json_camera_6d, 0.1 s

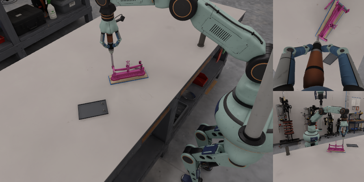R -134 -240 1070, 0 67 74, 26 72 -64, 22, tips 0 -25 144, 15 7 142, -14 7 142. Base. Camera 836, -1 -69 -73
{"arm": {"position": [-0.134, -0.240, 1.070], "rotation": [0.966, -0.190, 0.175, 0.259, 0.720, -0.644], "gripper": 0.022, "thumb": [0.000, -0.025, 0.144], "index": [0.015, 0.007, 0.142], "middle": [-0.014, 0.007, 0.142]}, "base": [0.000, 0.000, 0.000]}

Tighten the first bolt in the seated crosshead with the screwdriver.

{"arm": {"position": [-0.134, -0.241, 1.069], "rotation": [0.966, -0.189, 0.174, 0.257, 0.720, -0.645], "gripper": 0.007, "thumb": [0.000, 0.004, 0.128], "index": [-0.005, -0.008, 0.126], "middle": [0.003, -0.012, 0.127]}, "base": [0.000, 0.000, 0.000]}
